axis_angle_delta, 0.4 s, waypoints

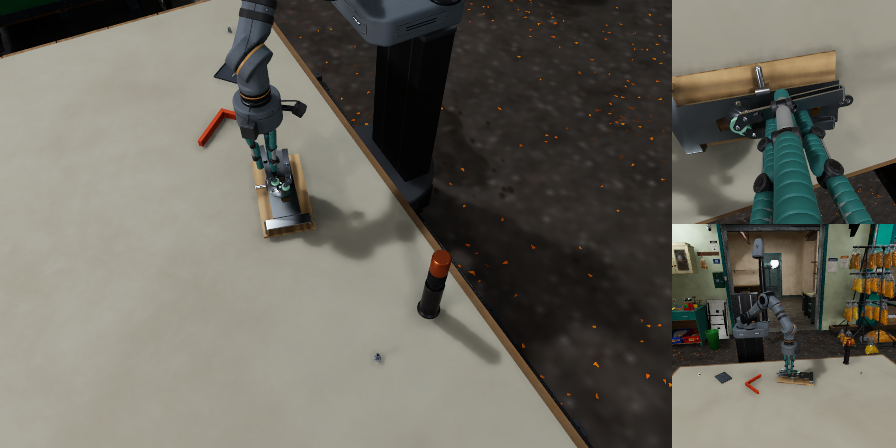R 514 330 78, -1 0 -100, 34 -94 0, 23. Base. Camera 749 1187 1025, -25 -53 -81, -89 45 -2

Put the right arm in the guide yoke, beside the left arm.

position: 0.1 0.3 -1.1; rotation: 0.83 -0.54 0.10 0.6; gripper: 1.8
